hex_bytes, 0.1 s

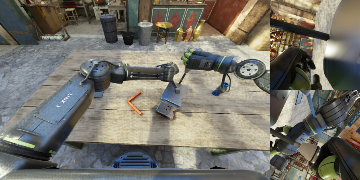R 255 266 432, -9 24 97, -99 2 -10, 0, tips 15 42 123, 21 49 125, 4 45 122, -12 47 122, -28 49 109. L 212 425 491, -14 79 60, -86 21 -47, 5, tips 18 -33 107, 18 -61 108, 7 -44 74, -10 -40 66, -21 -39 59. Base. Head 0 50. Camera 569, 0 77 64, 100 0 0

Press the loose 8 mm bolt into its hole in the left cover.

7FD8088368018447F0FFF800800800800800800800800800800800800800800800800800800800800800F3E800800800800800800800800800800800800800800800800800800800800
